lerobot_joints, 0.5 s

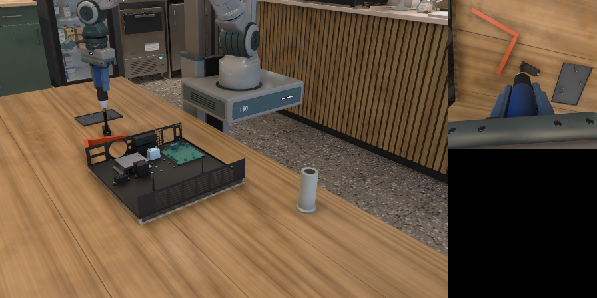R joints 67 34 -51 111 34 51 -62, -70 -448 932, -1 -1 -100, -96 -29 1, 32. Torso joints 500. Base. Camera 1146 -868 1304, -72 54 -43, 59 81 0
{"j1.pos": 66.8, "j2.pos": 34.2, "j3.pos": -50.9, "j4.pos": 111.1, "j5.pos": 33.9, "j6.pos": 50.9, "j7.pos": -62.2, "grip.pos": 29, "t1.pos": 500.1, "forward.pos": 0.0, "left.pos": 0.0, "turn_left.pos": 0.0}

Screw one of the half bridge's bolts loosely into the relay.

{"j1.pos": 68.3, "j2.pos": 33.5, "j3.pos": -48.8, "j4.pos": 110.9, "j5.pos": 32.5, "j6.pos": 50.3, "j7.pos": -68.4, "grip.pos": 0, "t1.pos": 500.2, "forward.pos": 0.0, "left.pos": 0.0, "turn_left.pos": 0.0}
